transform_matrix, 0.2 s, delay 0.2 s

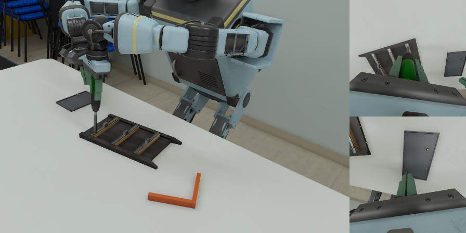R 416 -265 842, -1 20 -98, 32 -93 -19, 2. L 564 -38 921, 9 2 -100, -33 -94 -5, 31. Base. Camera 1242 784 1461, -70 -51 -50, -63 77 8
right matrix: 0.949 0.316 -0.006 0.416 0.311 -0.930 0.196 -0.265 0.056 -0.188 -0.981 0.842; gripper: 0.002
left matrix: 0.940 -0.329 0.090 0.564 -0.332 -0.943 0.019 -0.038 0.079 -0.048 -0.996 0.921; gripper: 0.031
base: 0.000 0.000 0.000

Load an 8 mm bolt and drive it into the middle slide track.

right matrix: 0.940 -0.340 -0.019 0.412 -0.261 -0.756 0.600 -0.205 -0.218 -0.559 -0.800 0.870; gripper: 0.000
left matrix: 0.888 -0.301 0.347 0.530 -0.344 -0.937 0.067 -0.042 0.305 -0.179 -0.935 0.914; gripper: 0.000
